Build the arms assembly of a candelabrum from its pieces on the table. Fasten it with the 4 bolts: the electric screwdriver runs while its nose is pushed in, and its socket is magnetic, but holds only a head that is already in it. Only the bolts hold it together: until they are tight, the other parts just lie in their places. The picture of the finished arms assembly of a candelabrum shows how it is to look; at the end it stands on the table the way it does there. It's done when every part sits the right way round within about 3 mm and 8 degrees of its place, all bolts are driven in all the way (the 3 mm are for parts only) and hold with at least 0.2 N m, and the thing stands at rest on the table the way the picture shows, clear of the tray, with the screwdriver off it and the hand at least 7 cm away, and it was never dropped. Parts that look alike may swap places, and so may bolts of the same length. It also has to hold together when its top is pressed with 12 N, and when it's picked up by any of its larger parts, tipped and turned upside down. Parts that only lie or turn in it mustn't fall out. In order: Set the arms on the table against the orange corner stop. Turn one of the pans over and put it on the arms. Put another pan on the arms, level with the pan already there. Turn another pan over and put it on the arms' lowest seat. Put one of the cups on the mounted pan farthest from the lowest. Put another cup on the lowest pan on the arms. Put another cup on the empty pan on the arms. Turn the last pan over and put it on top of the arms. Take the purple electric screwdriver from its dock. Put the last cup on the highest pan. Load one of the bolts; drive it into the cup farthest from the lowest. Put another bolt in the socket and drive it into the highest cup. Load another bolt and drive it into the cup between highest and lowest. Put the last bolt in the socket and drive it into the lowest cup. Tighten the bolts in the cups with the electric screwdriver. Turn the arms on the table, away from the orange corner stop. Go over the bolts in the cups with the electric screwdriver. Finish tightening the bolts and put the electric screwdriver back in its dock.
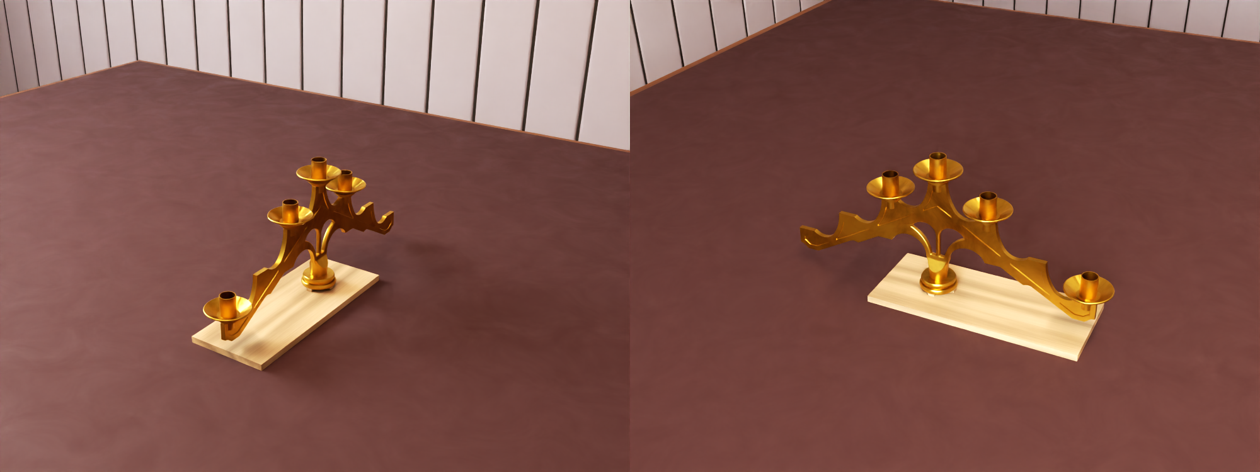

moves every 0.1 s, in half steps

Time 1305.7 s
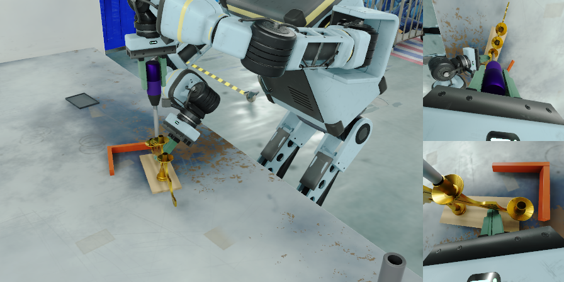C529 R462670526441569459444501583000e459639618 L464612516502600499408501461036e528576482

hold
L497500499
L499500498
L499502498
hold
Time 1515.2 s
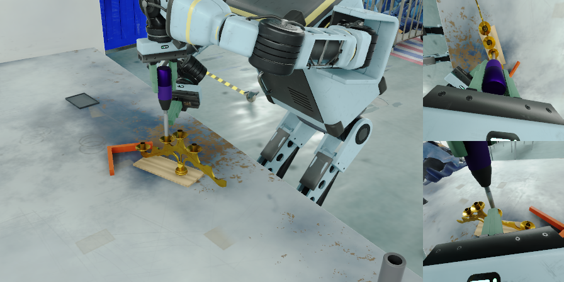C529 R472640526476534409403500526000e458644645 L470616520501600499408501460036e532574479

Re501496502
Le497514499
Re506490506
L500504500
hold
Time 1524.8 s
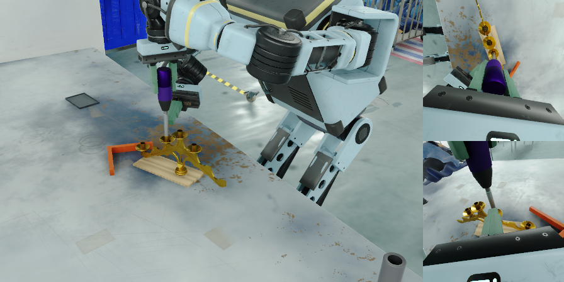C529 R472640526476534409403500526000e458643645 L470617520501600499408500460036e531579479

L500498500
L500496500
hold
hold
hold
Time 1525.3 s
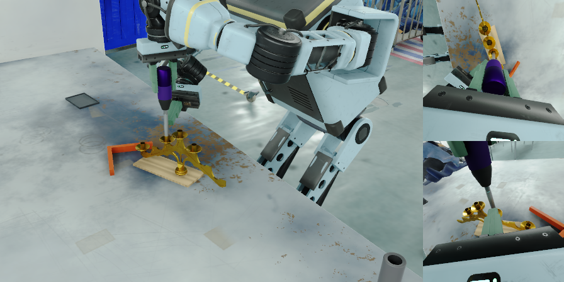C529 R472640526476534409403500526000e458643645 L470616520501600499408501460036e531578479

Le491538503
Re498500501
hold
hold
L500500500
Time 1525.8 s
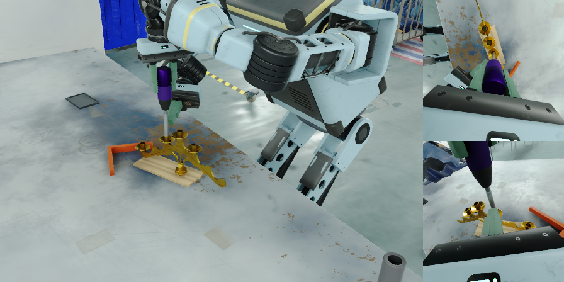C529 R472640526476534409403500526000e458643645 L470616520501600499408501461036e530583479

hold
hold
hold
hold
hold
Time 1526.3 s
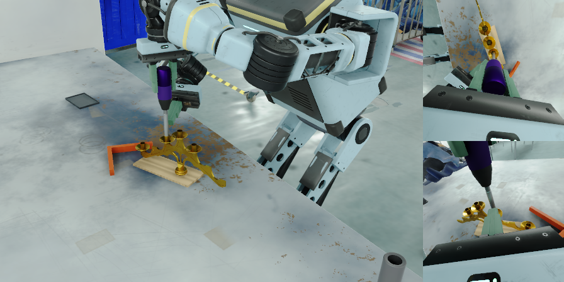C529 R472640526476534409403500526000e458643645 L470616520501600499408501461036e530583479

hold
hold
hold
hold
hold
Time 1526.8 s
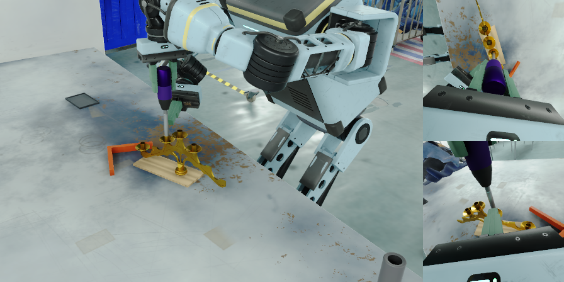C529 R472640526476534409403500526000e458643645 L470616520501600499408501461036e530583479

hold
hold
hold
hold
hold
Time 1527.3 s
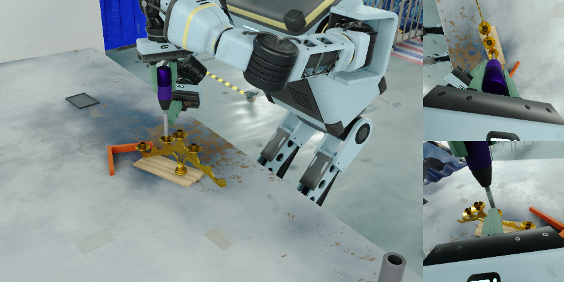C529 R472640526476534409403500526000e458643645 L470616520501600499408501461036e530583479

hold
hold
hold
hold
hold
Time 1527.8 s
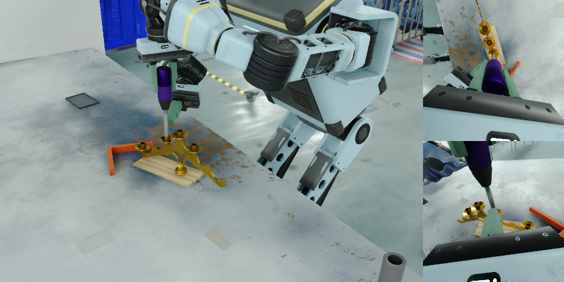C529 R472640526476534409403500526000e458643645 L470616520501600499408501461036e530583479

hold
hold
hold
hold
hold
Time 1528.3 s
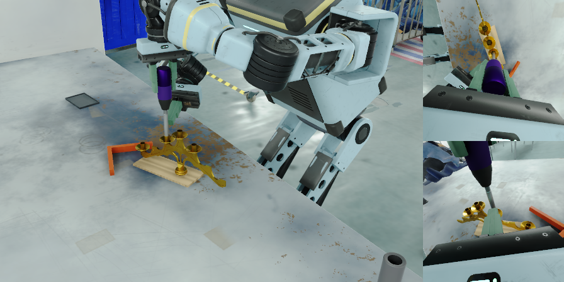C529 R472640526476534409403500526000e458643645 L470616520501600499408501461036e530583479

hold
hold
hold
hold
hold
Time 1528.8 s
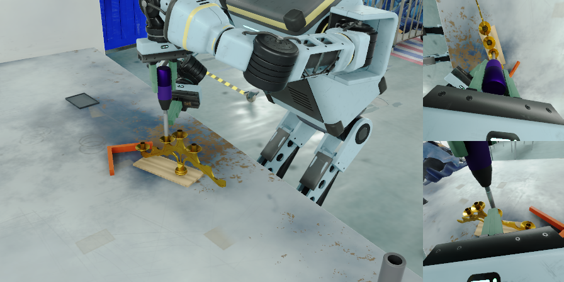C529 R472640526476534409403500526000e458643645 L470616520501600499408501461036e530583479

hold
hold
hold
hold
hold
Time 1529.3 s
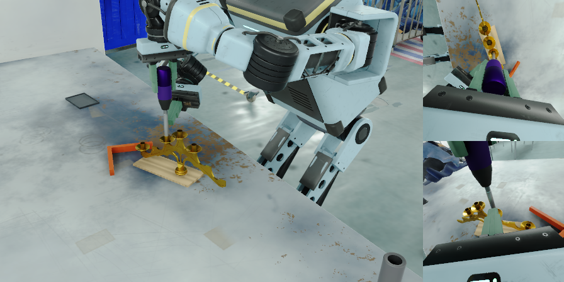C529 R472640526476534409403500526000e458643645 L470616520501600499408501461036e530583479

hold
hold
hold
hold
hold
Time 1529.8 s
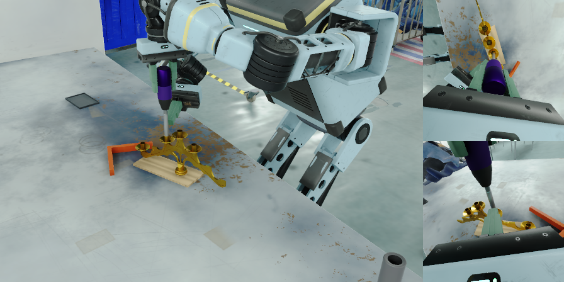C529 R472640526476534409403500526000e458643645 L470616520501600499408501461036e530583479

hold
hold
hold
hold
hold
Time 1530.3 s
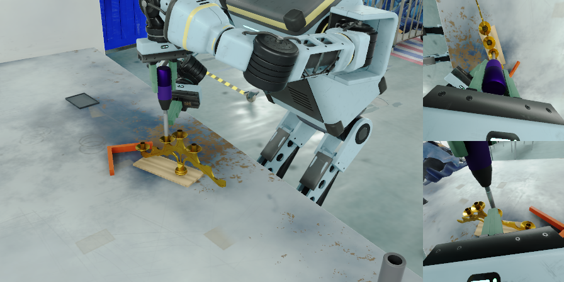C529 R472640526476534409403500526000e458643645 L470616520501600499408501461036e530583479

hold
hold
hold
hold
hold
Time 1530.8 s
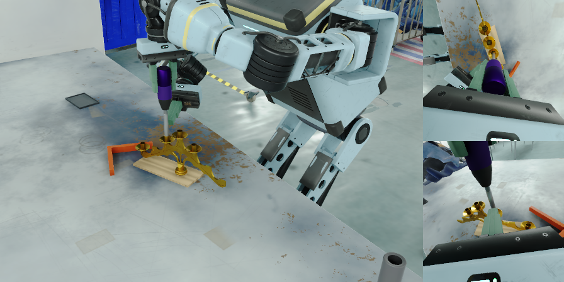C529 R472640526476534409403500526000e458643645 L470616520501600499408501461036e530583479

hold
hold
hold
hold
hold
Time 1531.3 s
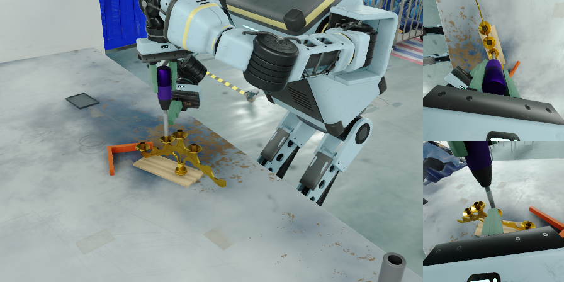C529 R472640526476534409403500526000e458643645 L470616520501600499408501461036e530583479

hold
hold
hold
hold
hold
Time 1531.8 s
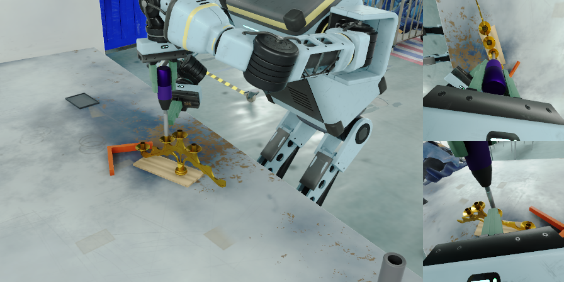C529 R472640526476534409403500526000e458643645 L470616520501600499408501461036e530583479

hold
hold
hold
hold
hold
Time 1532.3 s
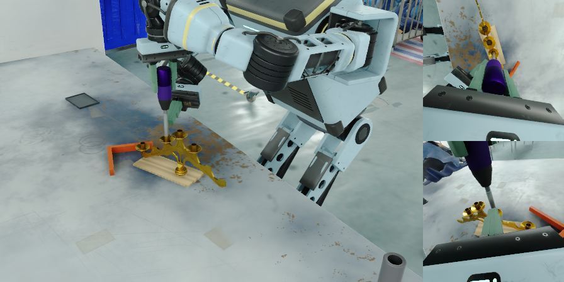C529 R472640526476534409403500526000e458643645 L470616520501600499408501461036e530583479

hold
hold
hold
hold
hold
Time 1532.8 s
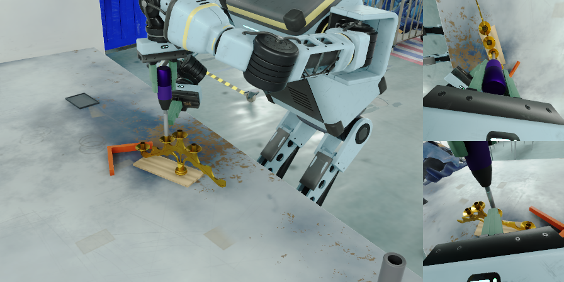C529 R472640526476534409403500526000e458643645 L470616520501600499408501461036e530583479

hold
hold
hold
hold
hold
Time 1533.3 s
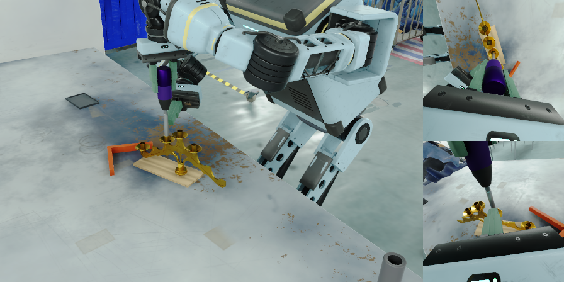C529 R472640526476534409403500526000e458643645 L470616520501600499408501461036e530583479

hold
hold
hold
hold
hold
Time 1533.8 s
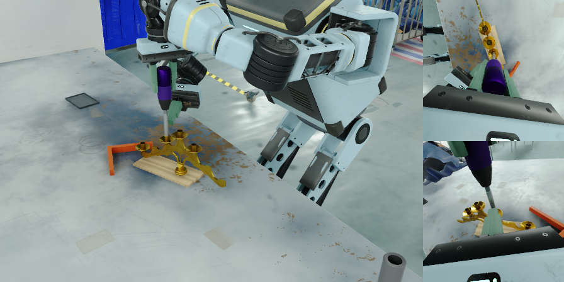C529 R472640526476534409403500526000e458643645 L470616520501600499408501461036e530583479

hold
hold
hold
hold
hold
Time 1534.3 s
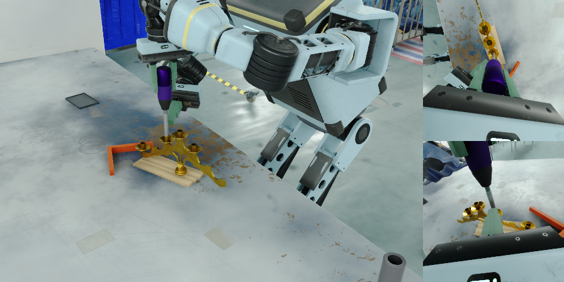C529 R472640526476534409403500526000e458643645 L470616520501600499408501461036e530583479

hold
hold
hold
hold
R501508504504500499500
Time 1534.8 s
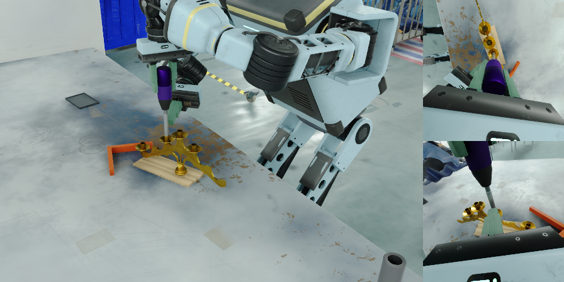C529 R472640526476534409403500526000e458643645 L470616520501600499408501461036e530583479

R503518509508502497500
R505536515515502495500
R506552517523502492500
R497562511528502491500
R488568502530502490500
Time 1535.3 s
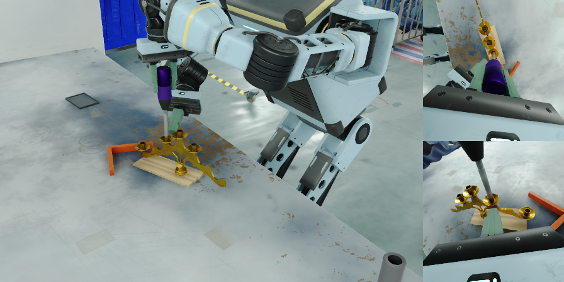C529 R473651529476550417404501527000e458643645 L470616520501600499408501461036e530583479

R480570492530500490500e486484471
R478564486530500490500
R481554487525500492500
R487542494515500495500
R495528497508500497500
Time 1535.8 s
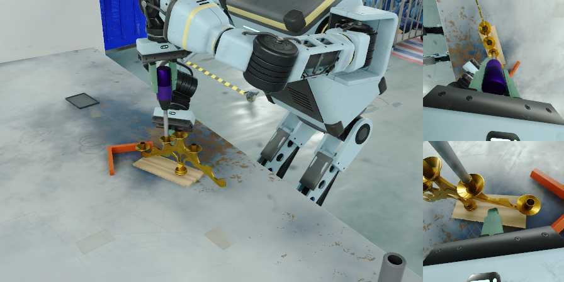C529 R468666527480569430404501528000e456641638 L470616520501600499408501461036e530583479

R499514498
hold
R500500500
hold
hold
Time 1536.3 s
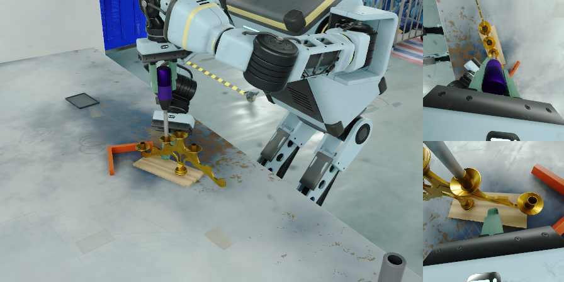C529 R468669526481571432404501528000e456641637 L470616520501600499408501461036e530583479

hold
hold
hold
hold
hold
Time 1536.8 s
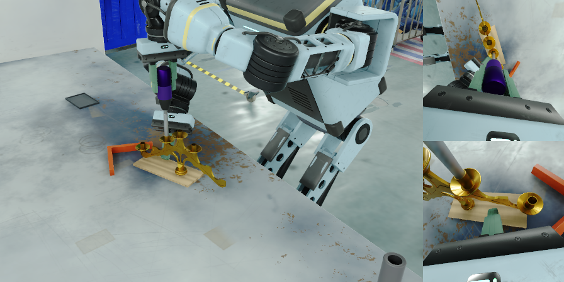C529 R468669526481571432404501528000e456641637 L470616520501600499408501461036e530583479

hold
hold
hold
hold
hold
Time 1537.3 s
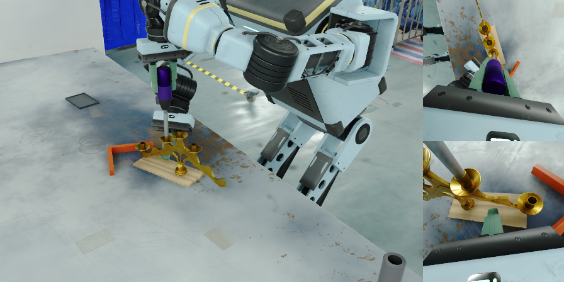C529 R468669526481570432404501528000e456641637 L470616520501600499408501461036e530583479

hold
hold
hold
hold
hold
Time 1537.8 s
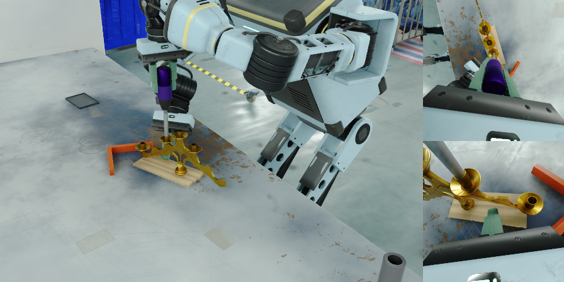C529 R468669526481570432404501528000e456641637 L470616520501600499408501461036e530583479

hold
hold
hold
hold
hold
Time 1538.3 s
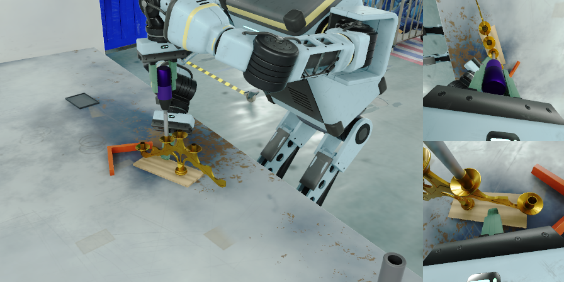C529 R468669526481570432404501528000e456641637 L470616520501600499408501461036e530583479

hold
hold
hold
hold
hold
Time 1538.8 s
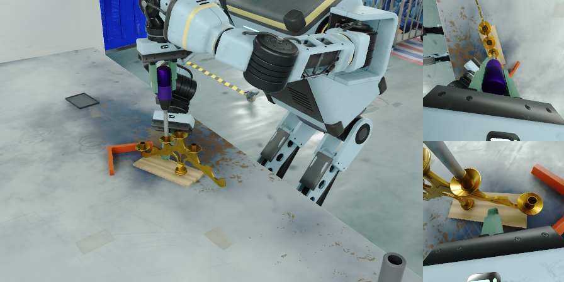C529 R468669526481570432404501528000e456641637 L470616520501600499408501461036e530583479

hold
hold
hold
hold
hold
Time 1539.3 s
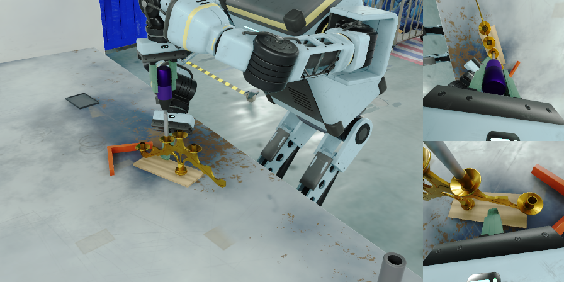C529 R468669526481570432404501528000e456641637 L470616520501600499408501461036e530583479

hold
hold
hold
hold
hold
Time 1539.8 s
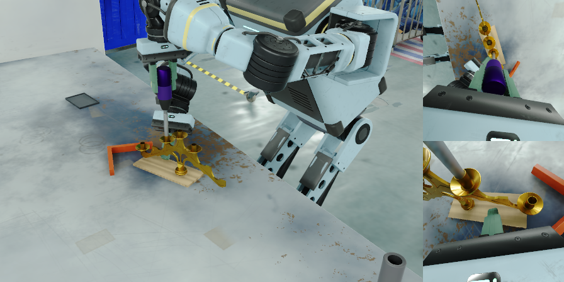C529 R468669526481570432404501528000e456641637 L470616520501600499408501461036e530583479

hold
hold
hold
hold
hold
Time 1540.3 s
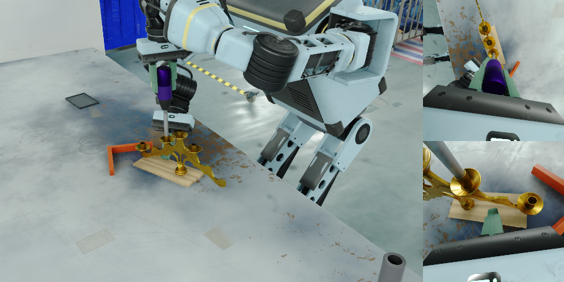C529 R468669526481570432404501528000e456641637 L470616520501600499408501461036e530583479

hold
hold
hold
hold
hold
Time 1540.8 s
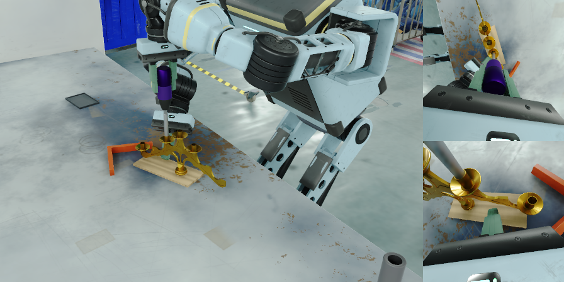C529 R468669526481570432404501528000e456641637 L470616520501600499408501461036e530583479

hold
hold
hold
hold
hold
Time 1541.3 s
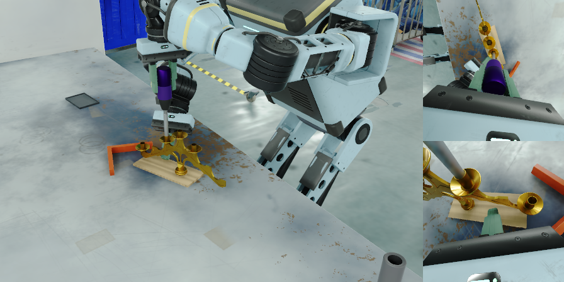C529 R468669526481570432404501528000e456641637 L470616520501600499408501461036e530583479

hold
hold
hold
hold
hold
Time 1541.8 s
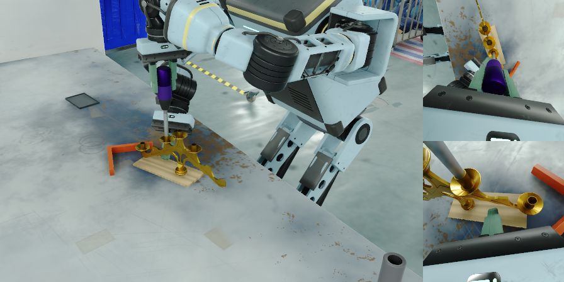C529 R468669526481570432404501528000e456641637 L470616520501600499408501461036e530583479

hold
hold
hold
hold
hold
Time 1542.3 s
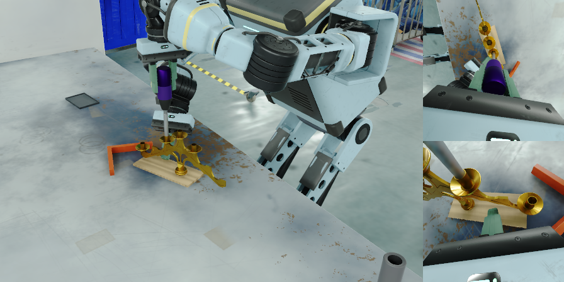C529 R468669526481570432404501528000e456641637 L470616520501600499408501461036e530583479

hold
hold
hold
hold
hold
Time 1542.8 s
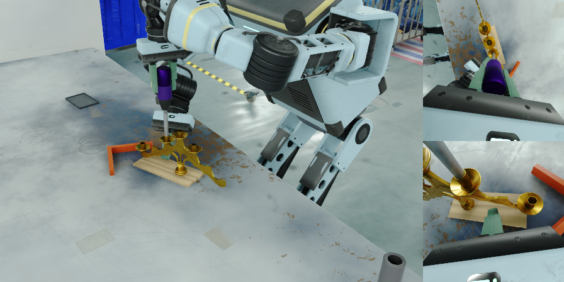C529 R468669526481570432404501528000e456641637 L470616520501600499408501461036e530583479

hold
hold
hold
hold
hold
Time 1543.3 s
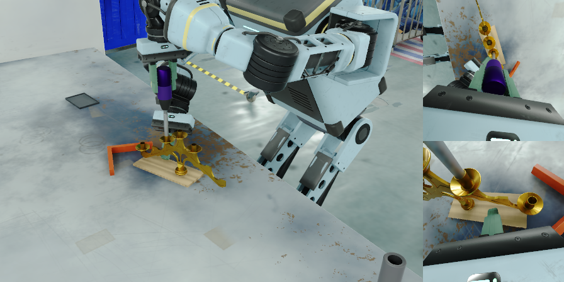C529 R468669526481570432404501528000e456641637 L470616520501600499408501461036e530583479

hold
hold
hold
hold
hold
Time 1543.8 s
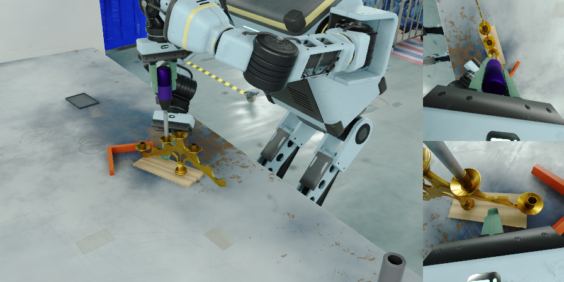C529 R468669526481570432404501528000e456641637 L470616520501600499408501461036e530583479

hold
hold
hold
hold
hold
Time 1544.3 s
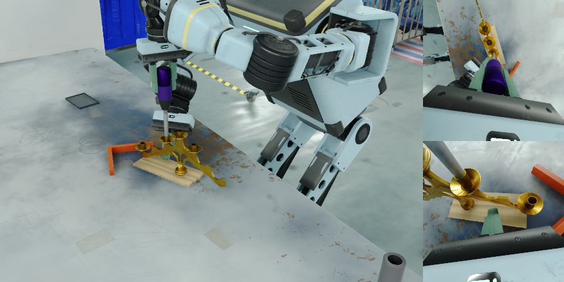C529 R468669526481570432404501528000e456641637 L470616520501600499408501461036e530583479

hold
hold
hold
hold
hold
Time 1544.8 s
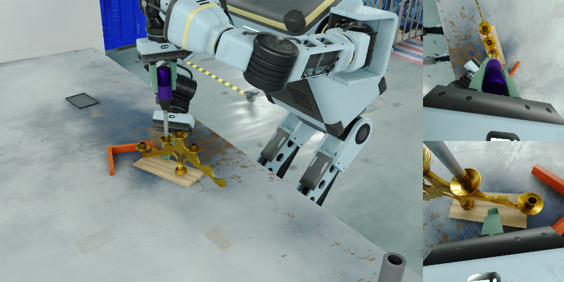C529 R468669526481570432404501528000e456641637 L470616520501600499408501461036e530583479

hold
hold
hold
hold
hold
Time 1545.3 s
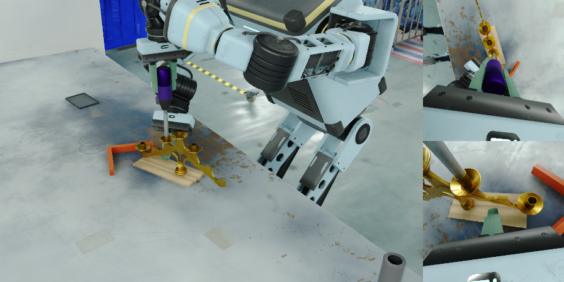C529 R468669526481570432404501528000e456641637 L470616520501600499408501461036e530583479

R500502500
hold
R501504502
R500506500
R500506500
